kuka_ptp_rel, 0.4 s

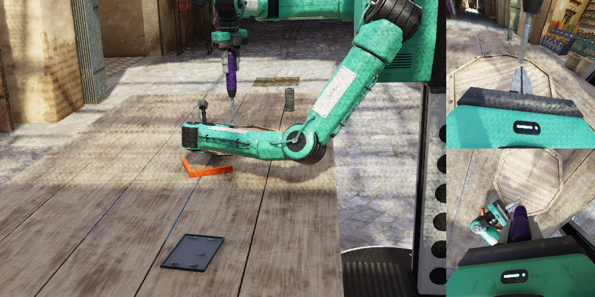R joints 89 22 -83 101 -90 97 -56, 546 -27 272, 0 0 -100, -71 -70 0, 33. L joints 33 12 -35 66 110 -92 89, 547 -14 75, -46 -88 -13, -89 46 0, 2. Torso joints 644. Base. Camera 268 1773 589, 17 -94 -31, -99 -16 -5

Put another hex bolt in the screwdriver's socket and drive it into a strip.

R: PTP_REL {A1 0.33, A2 -0.21, A3 -1.21, A4 0.25, A5 0.13, A6 -1.12, A7 0.51}
R: GRIP(23.4)
L: PTP_REL {A1 0.04, A2 0.09, A3 0.06, A4 0.48, A5 0.08, A6 0.06, A7 0.48}
L: GRIP(0.0)
SET_torso({t1 -3.3})
